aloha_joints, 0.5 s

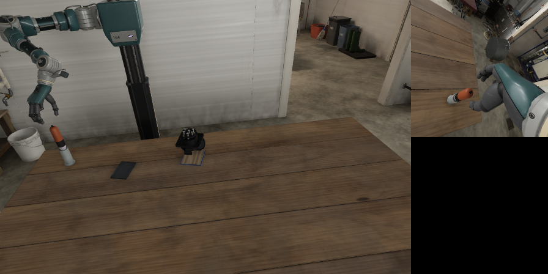R joints 95 63 -118 112 41 -65 96, 542 -296 264, 2 -1 -100, 87 -49 2, 62, tips 15 8 124, 24 85 126, 7 85 125, -10 40 66, -21 39 60. Torso joints 837. Base. Camera 1580 312 761, -83 6 -56, 11 99 -6
[1.661, 1.106, -2.061, 1.949, 0.716, -1.143, 1.679, 0.65, 0.015, 0.008, 0.124, 0.024, 0.085, 0.126, 0.007, 0.085, 0.125, -0.010, 0.040, 0.066, -0.021, 0.039, 0.060, 0.837, 0.000, 0.000, 0.000]

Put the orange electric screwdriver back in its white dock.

done
